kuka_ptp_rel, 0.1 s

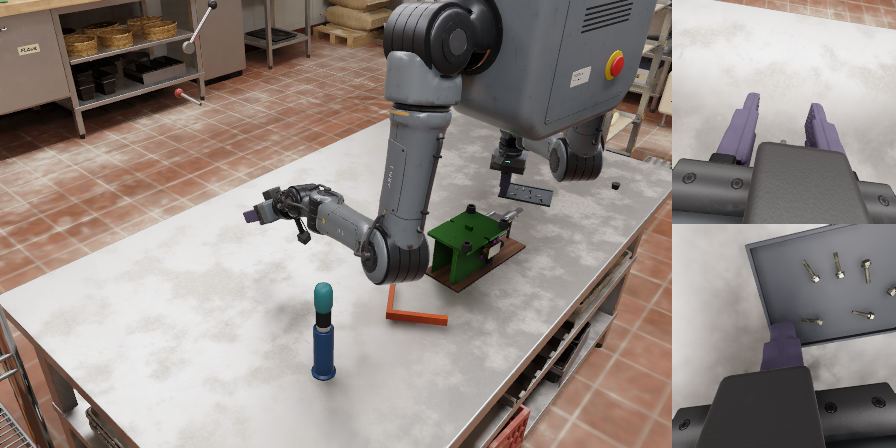R joints -4 -1 36 88 -15 -84 41, 332 -461 775, -1 -1 -100, -89 -46 1, 0. L joints -10 12 -14 94 13 -27 13, 536 256 867, 85 7 -53, 8 -100 0, 46. Torso joints 548. Base. Camera -549 886 1616, 66 -53 -53, -62 -78 1

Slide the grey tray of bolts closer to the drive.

R: PTP_REL {A1 -0.41, A2 -0.07, A3 -1.77, A4 0.51, A5 0.83, A6 -0.02, A7 0.86}
R: GRIP(0.1)
L: PTP_REL {A1 -0.12, A2 -0.18, A3 -0.18, A4 0.01, A5 0.22, A6 0.06, A7 -0.11}
